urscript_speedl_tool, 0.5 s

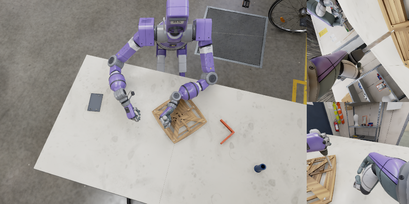R -150 1605 591, 57 82 0, -1 0 -100, 0, tips 18 36 107, 18 58 108, 7 43 74, -10 40 66. L 46 1530 477, 25 5 -97, 97 -3 25, 0, tips 35 -64 102, 20 -38 66, 5 -37 66, -10 -35 60. Base. Camera 1689, -3 92 40, 100 3 0

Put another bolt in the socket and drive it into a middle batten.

speedl(in_tool([0.000, 0.000, 0.000, 0.00, 0.00, 0.00]), a=5) # right
rq_move(255) # right
set_thumb([0.000, 0.000, 0.000]) # right
set_index([0.000, 0.000, 0.000]) # right
set_middle([0.000, 0.000, 0.000]) # right
set_ring([0.000, 0.000, 0.000]) # right
speedl(in_tool([-0.005, 0.000, 0.000, 0.00, 0.00, 0.00]), a=5) # left
rq_move(255) # left
set_thumb([0.000, 0.000, 0.000]) # left
set_index([0.000, 0.000, 0.000]) # left
set_middle([0.000, 0.000, 0.000]) # left
set_ring([0.000, 0.000, 0.000]) # left
set_base([0.000, 0.000, 0.000])
